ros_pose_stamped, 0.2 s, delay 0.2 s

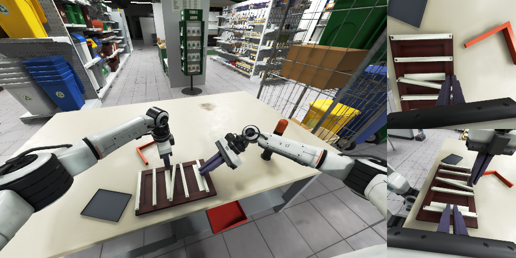R 466 -154 38, 2 75 -67, 100 -3 0, 8. L 550 -9 35, 0 0 -100, 100 9 0, 6. Base. Head -16 38. Camera 153 -24 537, 76 -22 -61, -27 -96 0
right_pose: {position: {x: 0.4663, y: -0.1542, z: 0.0381}, orientation: {x: -0.653, y: -0.637, z: -0.294, w: 0.285}}
right_gripper: {position: 0.0084}
left_pose: {position: {x: 0.5503, y: -0.0089, z: 0.0352}, orientation: {x: 0.676, y: 0.737, z: -0.002, w: 0.001}}
left_gripper: {position: 0.0061}
base: {forward: 0.0000, left: 0.0000, turn_left: 0.000}
head: {pan: -0.278, tilt: 0.662}

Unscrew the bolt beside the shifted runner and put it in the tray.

right_pose: {position: {x: 0.4654, y: -0.1548, z: 0.0351}, orientation: {x: -0.655, y: -0.637, z: -0.291, w: 0.284}}
right_gripper: {position: 0.0092}
left_pose: {position: {x: 0.5503, y: -0.0089, z: 0.0362}, orientation: {x: 0.676, y: 0.737, z: -0.001, w: 0.001}}
left_gripper: {position: 0.0001}
base: {forward: 0.0000, left: -0.0001, turn_left: 0.000}
